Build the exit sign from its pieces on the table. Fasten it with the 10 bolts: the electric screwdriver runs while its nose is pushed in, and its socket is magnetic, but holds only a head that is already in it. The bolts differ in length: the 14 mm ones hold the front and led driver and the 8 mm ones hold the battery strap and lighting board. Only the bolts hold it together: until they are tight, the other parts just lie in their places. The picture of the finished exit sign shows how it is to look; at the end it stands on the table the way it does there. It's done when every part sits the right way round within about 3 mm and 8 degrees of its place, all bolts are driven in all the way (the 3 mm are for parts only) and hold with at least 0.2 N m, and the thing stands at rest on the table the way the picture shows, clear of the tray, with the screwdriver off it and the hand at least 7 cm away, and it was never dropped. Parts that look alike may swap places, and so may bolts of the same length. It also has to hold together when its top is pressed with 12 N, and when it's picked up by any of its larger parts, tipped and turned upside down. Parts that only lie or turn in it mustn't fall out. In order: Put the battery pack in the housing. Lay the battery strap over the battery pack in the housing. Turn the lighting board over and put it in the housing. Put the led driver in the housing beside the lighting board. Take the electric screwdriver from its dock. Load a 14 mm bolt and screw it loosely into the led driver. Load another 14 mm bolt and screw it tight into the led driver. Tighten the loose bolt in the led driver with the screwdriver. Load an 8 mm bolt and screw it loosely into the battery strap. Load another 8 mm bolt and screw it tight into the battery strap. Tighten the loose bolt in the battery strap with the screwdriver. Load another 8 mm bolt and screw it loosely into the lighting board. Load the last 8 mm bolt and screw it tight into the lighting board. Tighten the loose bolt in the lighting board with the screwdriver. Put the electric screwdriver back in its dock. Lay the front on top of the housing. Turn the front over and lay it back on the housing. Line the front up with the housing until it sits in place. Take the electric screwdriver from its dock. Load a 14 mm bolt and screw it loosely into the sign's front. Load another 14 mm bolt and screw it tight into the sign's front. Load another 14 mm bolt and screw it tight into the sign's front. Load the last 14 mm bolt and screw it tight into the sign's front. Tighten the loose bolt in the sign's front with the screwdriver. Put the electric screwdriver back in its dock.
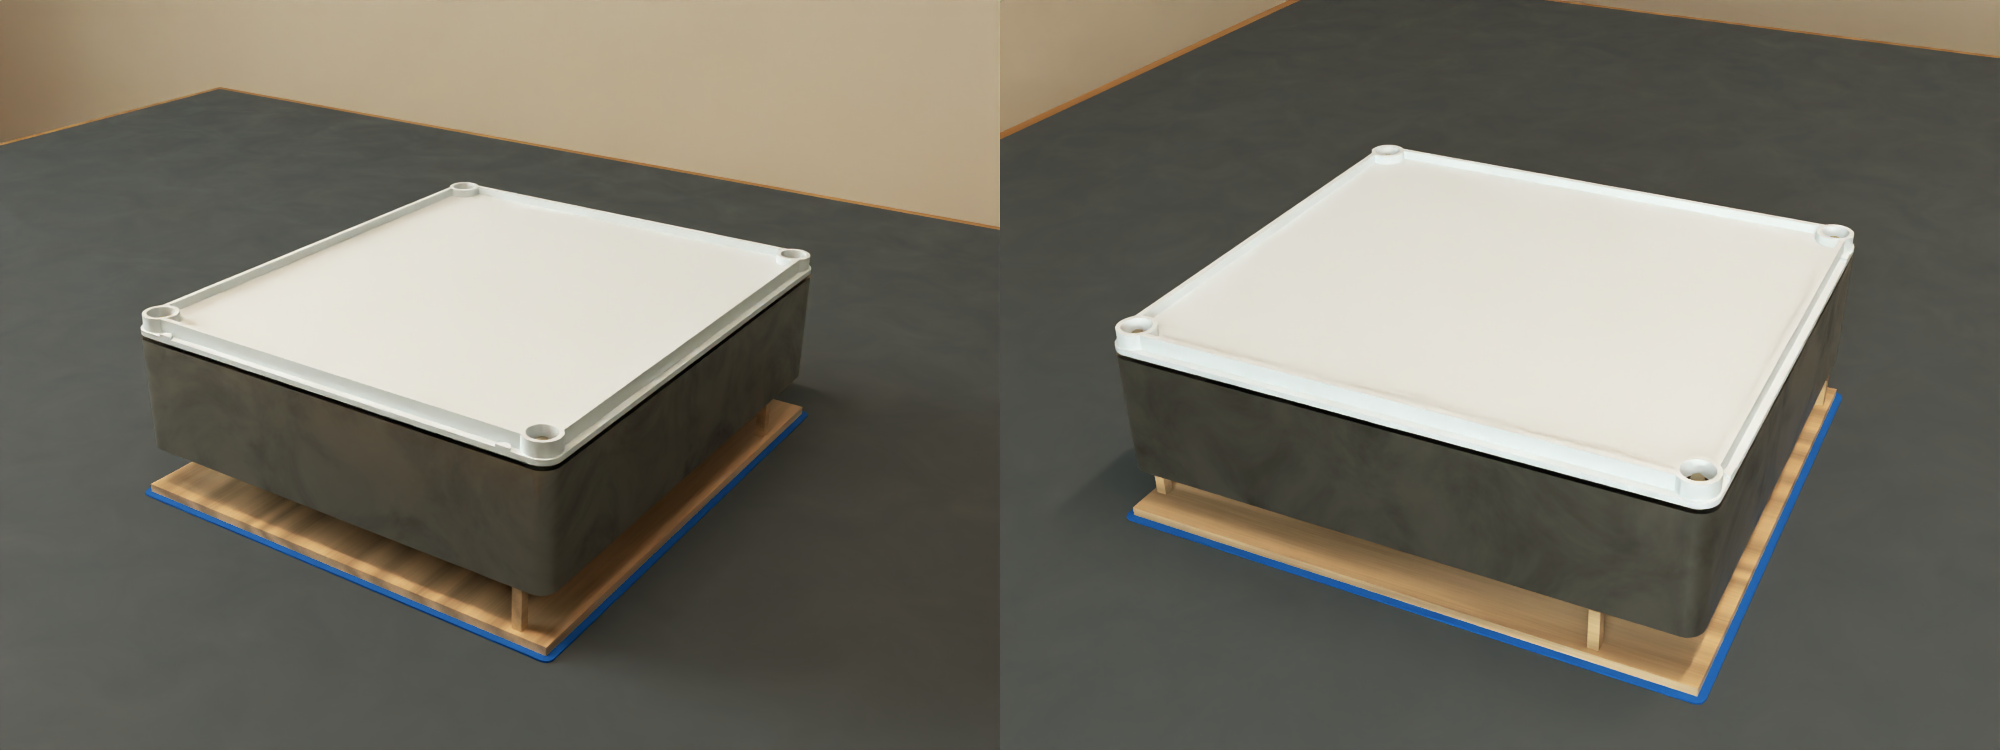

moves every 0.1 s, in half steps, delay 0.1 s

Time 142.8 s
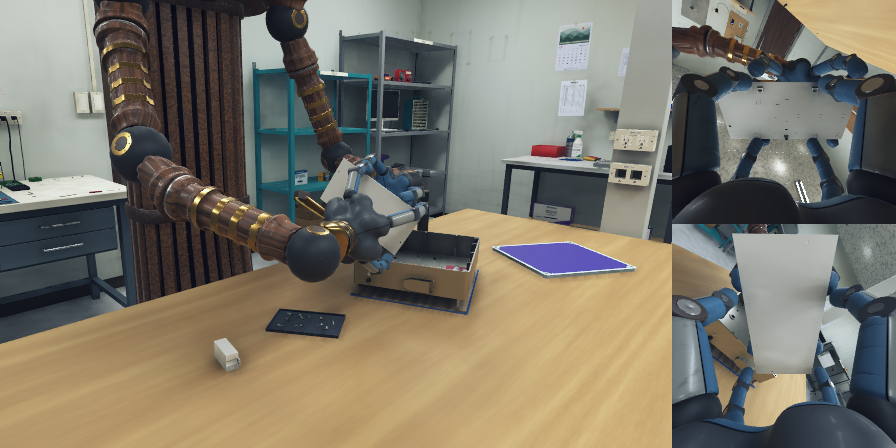C514 R523551471540500592588474461164t500408679i592500679m500592678r407500679e410521462 L520547480459499409522597489126t500575679i574504679m496430679r427498679e501540638

hold
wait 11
R496498499
R495498493
R490496483
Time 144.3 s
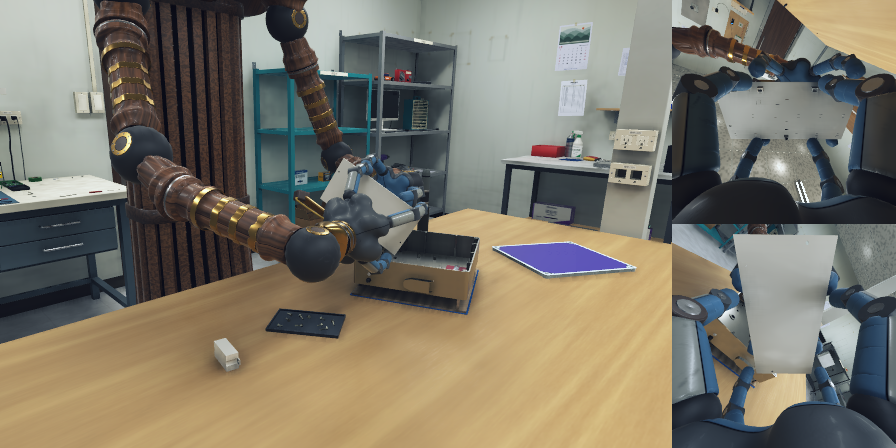C514 R522551471540500592588474461163t500409679i591500679m500591678r409500679e410521462 L520547481459499409522597489126t500575679i574504679m496430679r427498679e501540638

R484496472 L498498502
R477498457 L499498508
R473498448 L504500515
R474498452494498499500e512466467 L513502526504498501500e511490522
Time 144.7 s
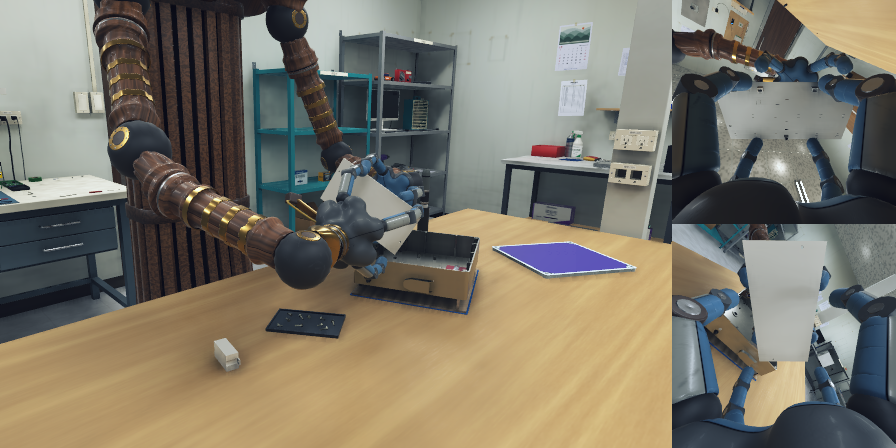C514 R519551463540500591588474461163t500409679i591500679m500591678r409500679e411519460 L520547481459499409522597489126t500575679i574504679m496430679r427498679e501540638

R475500462486496496500 L520504535510494501500
R471504476477492493500 L523506541518490500500
R466508485467490488500 L523508543524488501500
R459510487461488487500 L521510539530486504500
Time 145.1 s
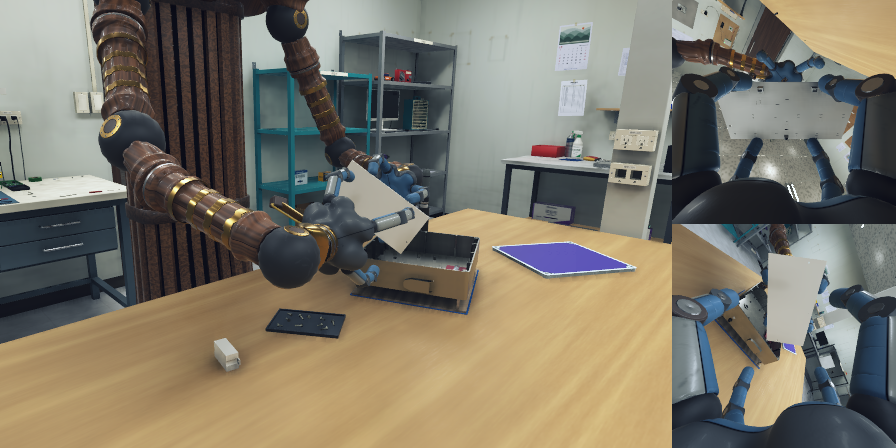C514 R513552455537510592588466468163t500409679i591500679m500591678r409500679e410514454 L525549489464508407521598501126t500575679i574504679m496430679r427498679e504536647

R456510484461488487500 L520514533534484504500
R456510482461488487500 L519516527532484502500e589426544
R458512482461488487500 L519514523530484502500
R458512482463488487500e459496487 L519512523530484504500e558446518
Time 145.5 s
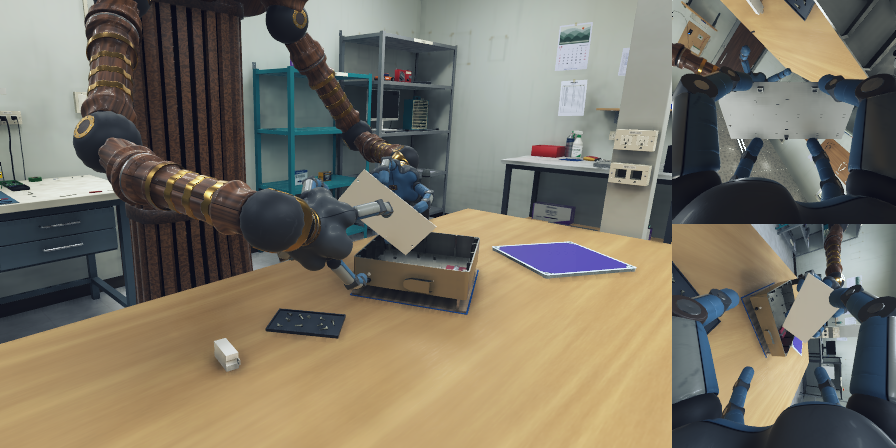C514 R503556451532533589586449489163t500409679i591500679m500591678r409500679e401515452 L530553496475530408517595526126t500575679i574504679m496430679r427497679e519523660

R458512484463486487500 L521514525532484504500e527474508
R456512484461486489500 L523514527534484504500
R454512482461484489500 L523512527534482504500
R452514482461482489500 L523512525534482502500
